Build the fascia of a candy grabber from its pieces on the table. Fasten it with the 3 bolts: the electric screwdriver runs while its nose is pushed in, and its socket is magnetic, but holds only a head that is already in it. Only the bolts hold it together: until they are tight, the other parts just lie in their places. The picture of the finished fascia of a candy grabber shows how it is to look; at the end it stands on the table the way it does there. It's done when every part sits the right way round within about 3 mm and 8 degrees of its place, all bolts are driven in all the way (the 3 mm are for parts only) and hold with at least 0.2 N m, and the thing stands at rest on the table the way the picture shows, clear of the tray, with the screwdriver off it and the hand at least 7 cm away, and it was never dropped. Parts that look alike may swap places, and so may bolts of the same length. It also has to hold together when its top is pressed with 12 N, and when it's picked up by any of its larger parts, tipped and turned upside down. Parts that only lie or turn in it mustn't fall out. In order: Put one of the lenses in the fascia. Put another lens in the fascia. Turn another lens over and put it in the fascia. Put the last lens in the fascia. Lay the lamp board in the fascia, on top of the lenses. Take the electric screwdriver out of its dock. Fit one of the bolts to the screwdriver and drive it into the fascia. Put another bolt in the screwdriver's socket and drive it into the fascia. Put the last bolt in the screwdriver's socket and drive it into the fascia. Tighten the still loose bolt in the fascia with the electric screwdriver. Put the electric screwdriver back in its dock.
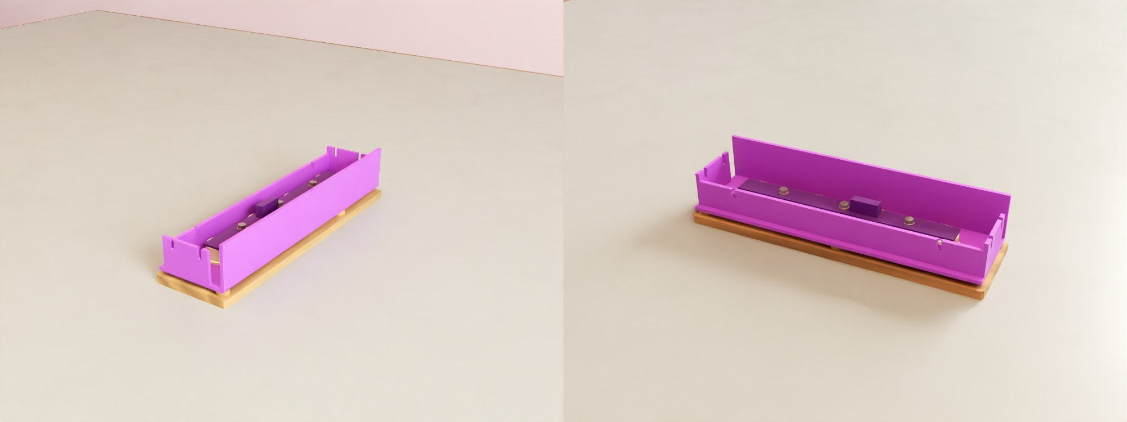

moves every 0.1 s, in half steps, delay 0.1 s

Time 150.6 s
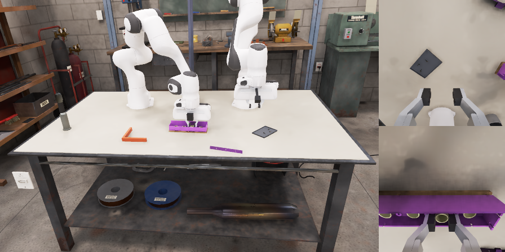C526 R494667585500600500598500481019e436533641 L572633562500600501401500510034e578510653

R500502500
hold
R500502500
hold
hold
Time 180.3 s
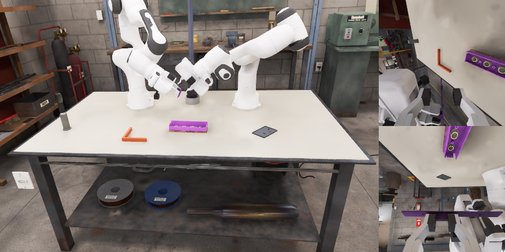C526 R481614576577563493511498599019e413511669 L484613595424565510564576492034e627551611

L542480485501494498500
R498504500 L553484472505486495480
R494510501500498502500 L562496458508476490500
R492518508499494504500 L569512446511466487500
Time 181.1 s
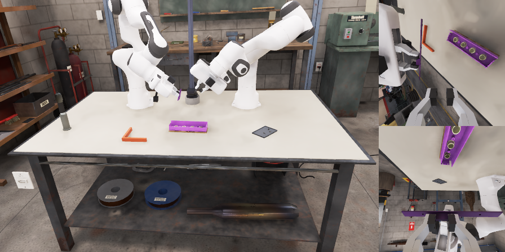C526 R480620581574567502496501600019e414513666 L508616577435575490570565529014e634539631

R525544541487450522500 L588540449516450482500e462436545
R524542537485448522500 L592540456516450484500
R522540532485448522500 L594542462516450484500
R520540524483446523500 L596542470518450483500
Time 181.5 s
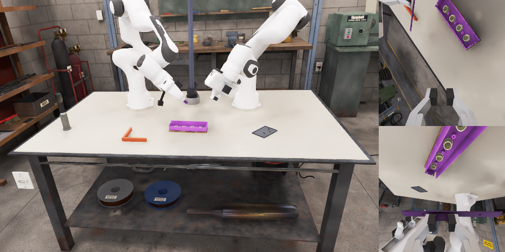C526 R486631590555581521454508589019e417515661 L530626565453585478558549565014e627528639

R518538516483446521500 L597538476518450483500
R516536508483448521500 L600538481518450483500
R512536499483448521500 L601538491521448484500
R513534493482448519500 L603536499521446484500
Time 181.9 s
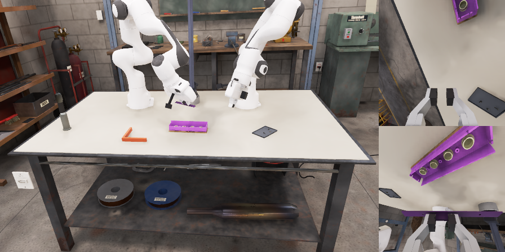C526 R489639592531591528422508562019e422519654 L551635561472593477533532589014e619521645

R513530484480448519500 L602534505523446484500
R512530481482452517500 L600532514523446486500e461478518
R512534481483460515500 L598530523523444486500
R508538484486470510500 L589530527523446486500
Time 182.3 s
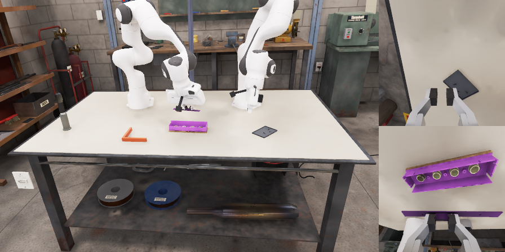C526 R491645588512596525406503533019e427524648 L571641563488598484500516599014e612516649

R508536490491478506500 L580532530524450488500
R504532493495488503500 L563532528520458491500
R501524498 L545532522515470492500
R500514500 L526530514509482496500
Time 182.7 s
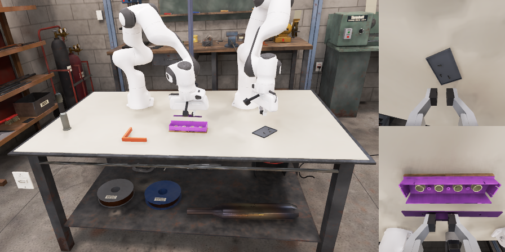C526 R493652586504598520402500519019e430527645 L586648569498600498467501594014e608515647

L510524508503492497500
R500502500 L501516504
L498508500
L500502500
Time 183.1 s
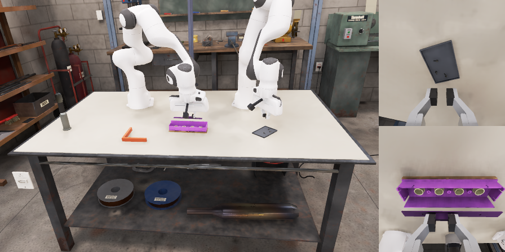C526 R493654586504598520402501519019e430528644 L589652570500600500461500592014e609516644

hold
hold
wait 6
R500502500
R500508500
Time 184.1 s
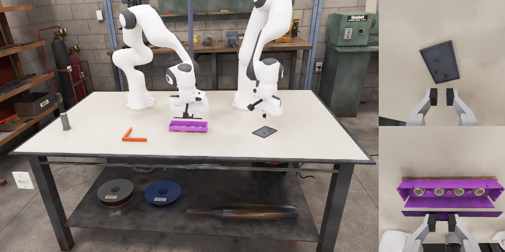C526 R492654586505598520402501519019e430528644 L589652570500600500461500592014e609516644

R500520500
R498530499
R498536499
R500538500
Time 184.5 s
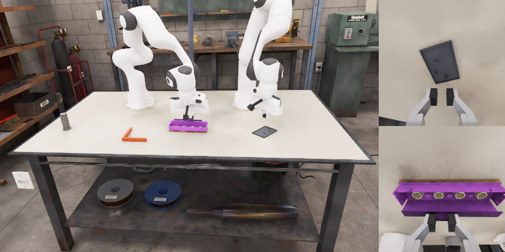C526 R492658586504598520402500519019e431531642 L589652570500600500461500592014e608516644

R500534500
R500524500
R501514498
R501510498
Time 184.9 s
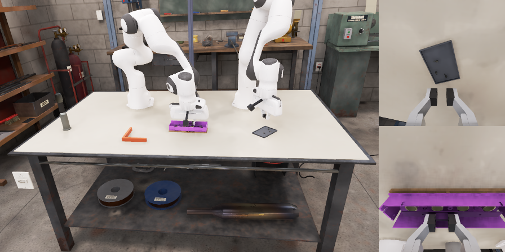C526 R492665586504598520402501519019e433534639 L589652570500600500461500592014e608516644

R500508500
R500506502
R500504502
R500504500
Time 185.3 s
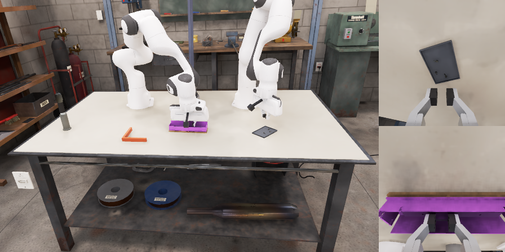C526 R492666586505598520402501519019e433535638 L589652570500600500461500592014e608516644

hold
hold
hold
hold
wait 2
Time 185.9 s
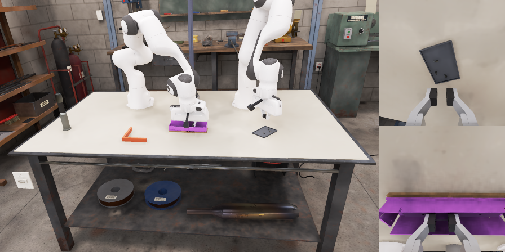C526 R492666586505598520402501519019e433535638 L589652570500600500461500592014e608516644

R500502500500500500515
R500502500500500500507
hold
hold
R500496500
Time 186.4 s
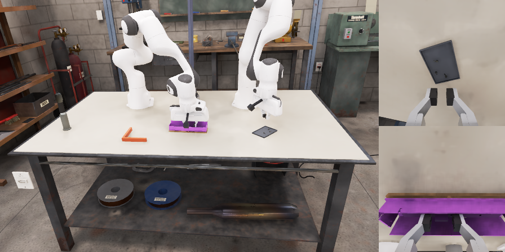C526 R492667586505598520402501519026e433535638 L589652570500600500461500592014e608516644

R500486500498500500500
R500474498492500502500
R499458496481500505500
R499452496475500506500
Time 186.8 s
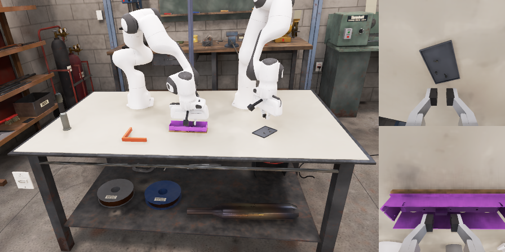C526 R492661585503599513402500519026e433531642 L589652570500600500461500592014e609516644

R500458498475500506500
R500476498481500505500
R502488500
hold
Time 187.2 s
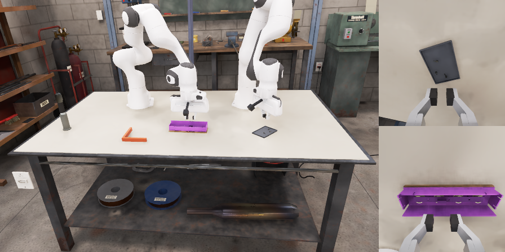C526 R492655585500600500402500519026e433526648 L589652570500600500461500592014e609516644

R500500500
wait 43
R494496501
R486490503500502500540
R470482503500502500540
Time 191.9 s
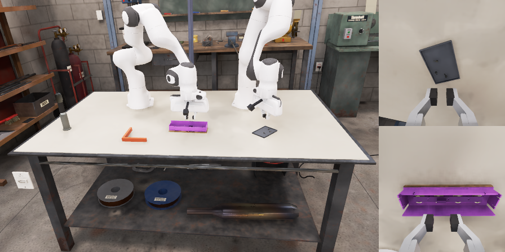C526 R491654585500600500402500520026e432525649 L589652570500600500461500592014e608516644

R452478506500504500540
R432474507500506500536
R415472513500506500500
R404470512500508500500
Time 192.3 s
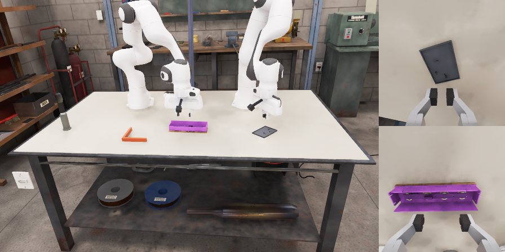C526 R480650587500600499403500522069e425519655 L589652570500600500461500592014e609516644

R400472513500508502500
R401470506502508501500
R404470497502510501500
R406468486500510502500 L500500500
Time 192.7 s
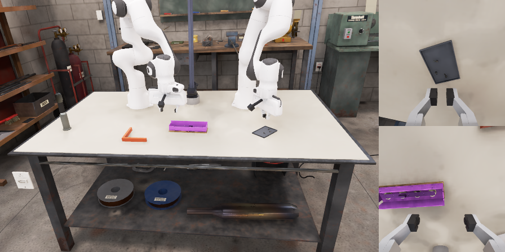C526 R456643589500600499404500529070e416513665 L589652570500600500461500592014e609516644

R406468480500508502500
R407468476502508500500
R407468474502510500500
R405470476500510502500
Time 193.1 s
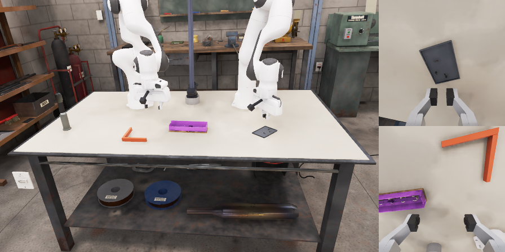C526 R436636584501600500406501535070e410511671 L589652570500600500461500592014e609516644

R404472479500508502500
R404474481500508500500
R403476483500508500500
R402476487500508502500
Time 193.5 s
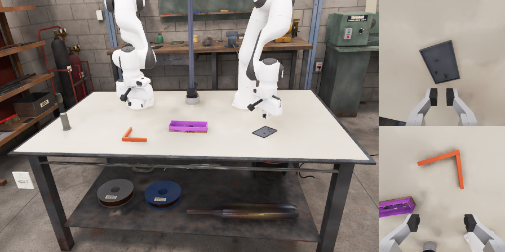C526 R416630580501600500409501540070e405510675 L589652570500600500461500592014e609516644

R402478494500508502500
R403476498500508500500
R402476504500508500500
R402476510500508502500
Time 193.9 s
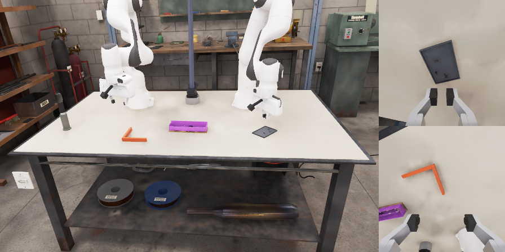C526 R397626579501600500411501545070e402509678 L589652570500600500461500592014e609516644

R402478514500506502500
R402476518500506502500
R401476525500508500500
R402474531500508500500
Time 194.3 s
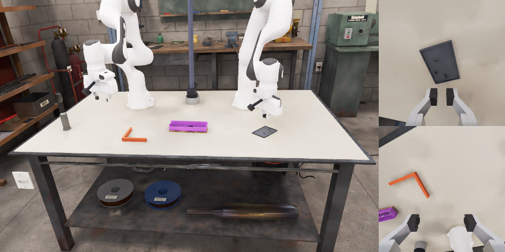C526 R376621583500600500413500549070e399509683 L589652570500600500461500592014e609516644

R405474534500508502500e482500527
R408474535500508502500
R409474539500508500500
R411474547500508500500
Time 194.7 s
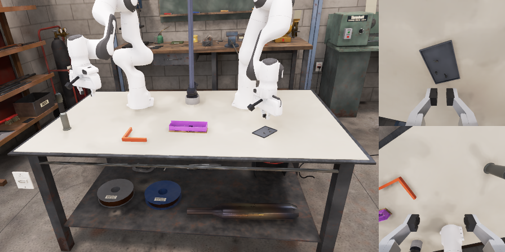C526 R356615591500600500416500554070e395508689 L589652570500600500461500592014e609516644

R414472550500508502500
R418472549500508502500
R417472548500510500500
R414472542502510500500
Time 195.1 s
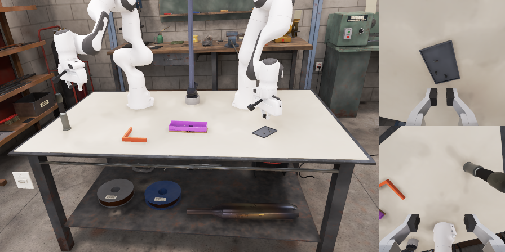C526 R335608602500600499420500560070e394509694 L589652570500600500461500592014e609516644

R414472534502508500500
R419478524500508502500
R426490518500508502500
R443502512
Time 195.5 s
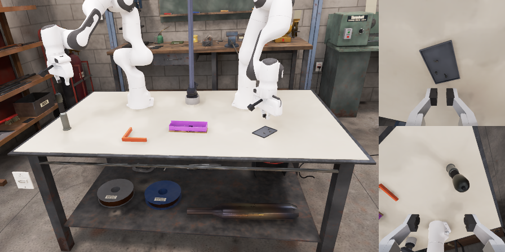C526 R318604609500600500423500564070e392509691 L589652570500600500461500592014e609516644

R458510506500504500500
R476514502
R490516500
R498512500
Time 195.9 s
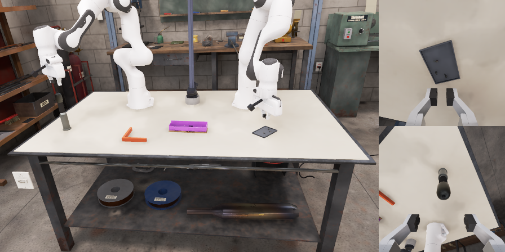C526 R312607610500600500424500565070e390509687 L589652570500600500461500592014e608516644

hold
hold
hold
hold
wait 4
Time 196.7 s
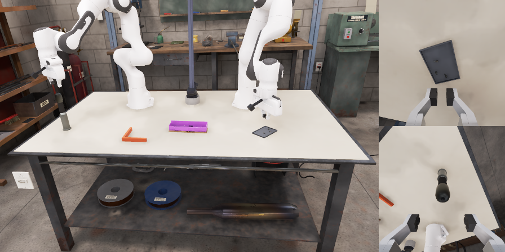C526 R312607610500600500424500565070e390509686 L589652570500600500461500592014e609516644

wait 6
R500502500
R498510499
R498522499
R496538499
R495550497
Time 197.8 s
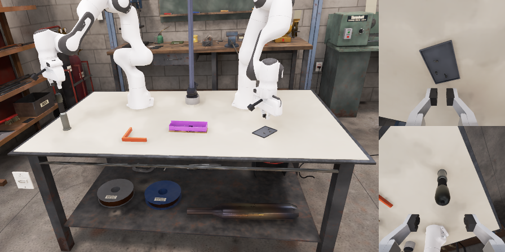C526 R311613609500600500424500566070e390510683 L589652570500600500461500592014e608516644

R497558497
R498556499
R498548500
R500536500
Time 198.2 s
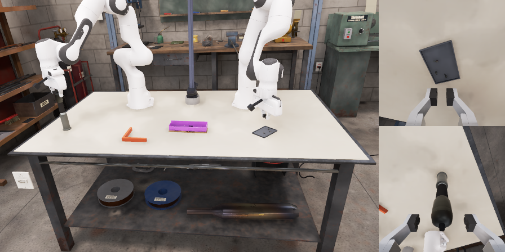C526 R310623609500600500424500565070e388511675 L589652570500600500461500592014e608516644

R502522500
R500512500
hold
hold
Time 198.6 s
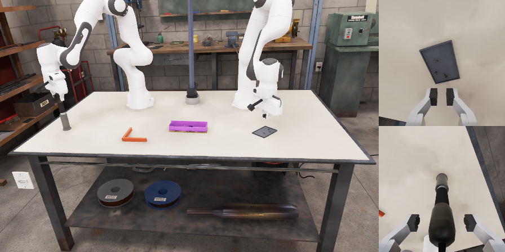C526 R310627609500600500424500565070e387512672 L589652570500600500461500592014e608516644

R500500500500500500460
R502500500500500500460
R502500500500500500460
R500500500500500500460
R500500500500500500460
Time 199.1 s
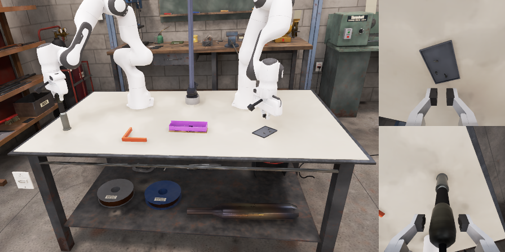C526 R311627609500600500424500565037e387512672 L589652570500600500461500592014e609516644

R500500500500500500465
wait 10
R500498500
R500492500
R500478498
R498460499
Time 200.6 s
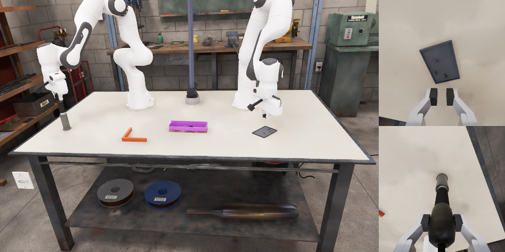C526 R311626609500600500424500565035e388511674 L589652570500600500461500592014e608516644

R498440499
R497422497
R503412495
R515412494
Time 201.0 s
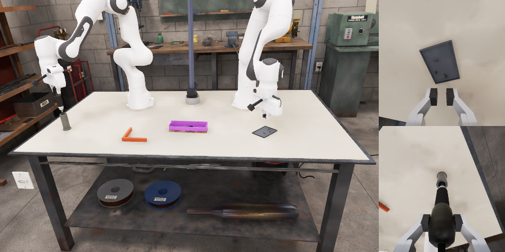C526 R311610608500600500424500566035e390510683 L589652570500600500461500592014e609516644

R533424490500496500500
R552440485500494498500
R571460478497492497500
R585478470495492497500
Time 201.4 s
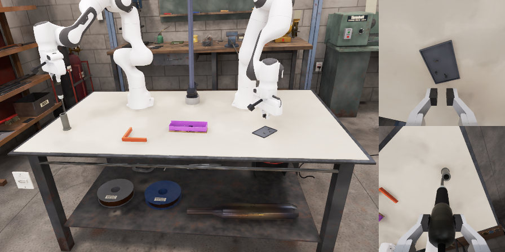C526 R319598606500600499423501563035e393509694 L589652570500600500461500592014e609516644

R596490462497490497500
R597496457497490497500
R596498453497490497500
R597496451497490495500
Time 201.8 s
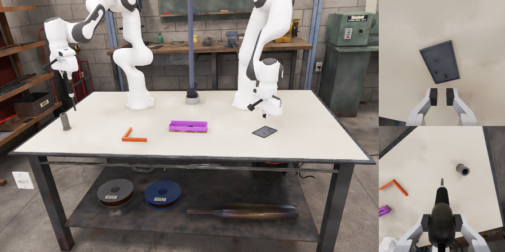C526 R338596598502600497419504558035e395509698 L589652570500600500461500592014e609516644

R598496449497490495500
R598492449497490497500
R599494452497490497500
R600494456497492497500
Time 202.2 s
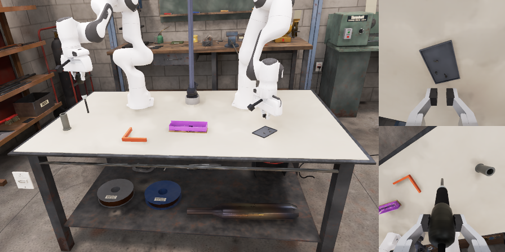C526 R360595587505600495415507552035e397509697 L589652570500600500461500592014e608516644

R602496462497492495500
R603494466497490495500
R602494472497490497500
R601494477499492496500
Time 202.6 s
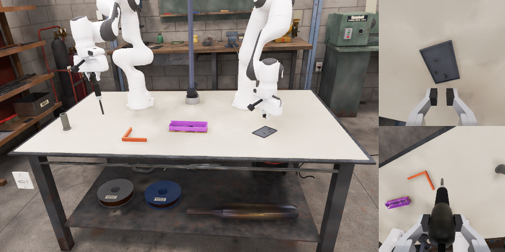C526 R381595579508599493412510546035e398508695 L589652570500600500461500592014e608516644

R601496483499492496500
R606494486499490494500
R609494489499490494500
R608494496499492494500
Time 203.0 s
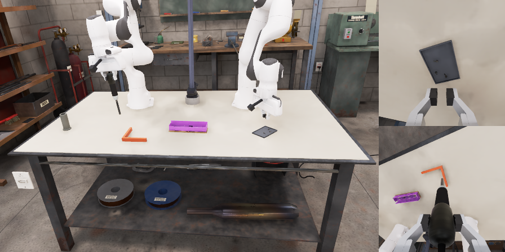C526 R407594575512599494409514540035e400508693 L589652570500600500461500592014e608516644

R607494500499490496500
R607492500499490496500
R609492500499490494500
R609494498499490494500
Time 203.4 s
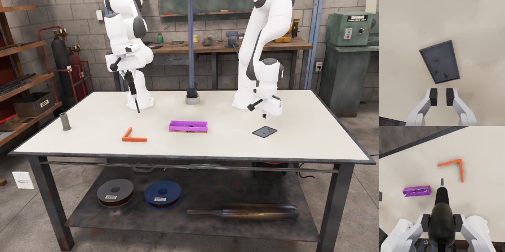C526 R430593575516599494407517533035e402508691 L589652570500600500461500592014e608516644

R605496492499490494500
R606494488500490494500
R605494484500490494500
R605494484499490496500
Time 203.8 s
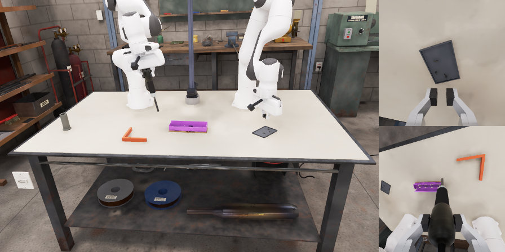C526 R453592572519598495406520526035e406508684 L589652570500600500461500592014e608516644

R599496484499492496500
R598496486499492494500
R583504487500492494500
R565510490
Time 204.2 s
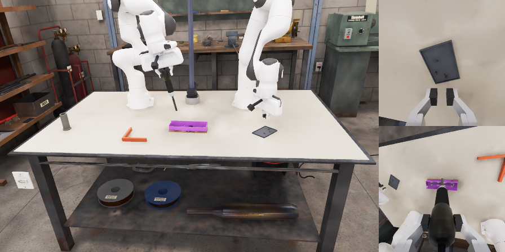C526 R472592570522597496405523521035e412510675 L589652570500600500461500592014e608516644

R541516492500496498500
R523516494
R508512498
hold
